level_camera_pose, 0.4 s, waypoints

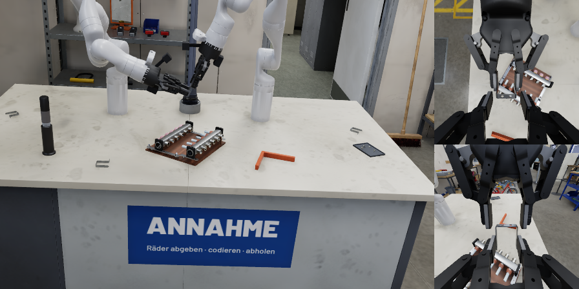R -83 535 1590, 93 37 4, 4 0 -100, 35. L -44 499 1593, -38 92 -1, -4 -1 100, 48. Camera 1566, 3 42 91, 100 -7 0
R479634648593537504504500400035 L489625648462592499496499600048

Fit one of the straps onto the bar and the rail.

R479634648592539505505500400001 L488627648463593498495501600048
